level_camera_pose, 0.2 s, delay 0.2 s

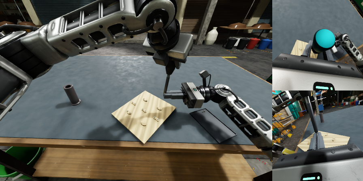R 126 274 328, -100 7 5, 5 0 100, 3. L 121 138 334, 44 70 56, 79 0 -61, 34. Base. Camera 381, 0 61 80, 100 0 0
R532568332400507505505500600003 L530534333544570556579500439034 B500500500

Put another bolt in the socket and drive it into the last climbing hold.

R532568332400506505505500600004 L530535333544571556579500439000
